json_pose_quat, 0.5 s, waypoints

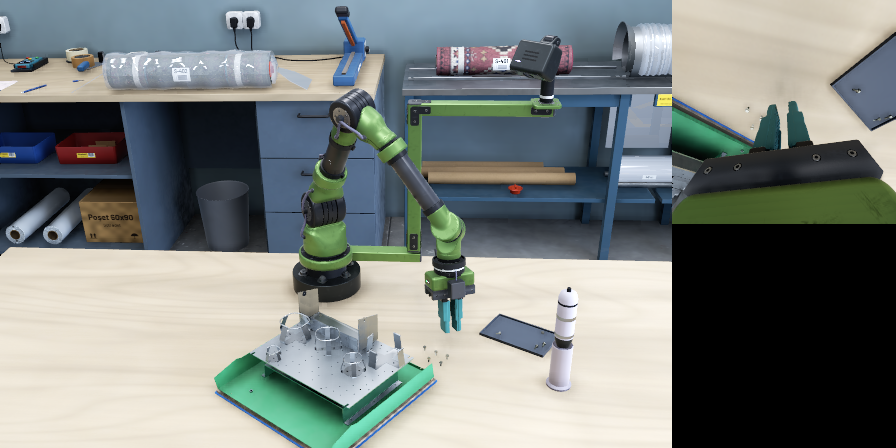R 234 301 48, 13 5 -99, -38 93 0, 15. Camera 1553 246 907, -90 -13 -42, -12 99 -4
{"arm": {"position": [0.234, 0.301, 0.048], "rotation": [0.069, -0.191, 0.979, 0.012], "gripper": 0.015}}

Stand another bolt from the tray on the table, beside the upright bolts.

{"arm": {"position": [0.211, 0.368, 0.047], "rotation": [0.028, -0.514, 0.857, 0.013]}}
